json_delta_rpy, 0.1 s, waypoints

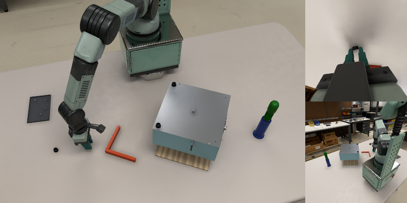R 384 -368 26, 2 9 -100, -97 26 0, 19. Camera 1046 -285 1085, -60 17 -78, 27 96 0

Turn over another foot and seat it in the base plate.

{"arm": {"position": {"x": 1.4, "y": 1.7, "z": -4.0}, "rotation": {"roll": -5.4, "pitch": 1.0, "yaw": 0.4}, "grip": 0.18}}
